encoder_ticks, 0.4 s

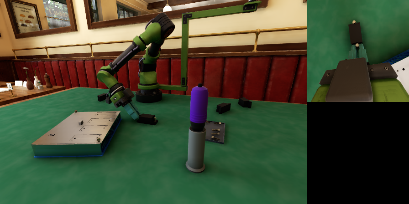R joints -47 56 -66 128 51 107 161, 312 90 26, -3 61 -79, 100 5 0, 11. Camera 831 410 283, -86 -40 -31, -40 91 -4
1512,2682,1299,3502,2624,3270,3885,11

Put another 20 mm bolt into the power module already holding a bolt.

1519,2681,1300,3503,2620,3270,3880,0
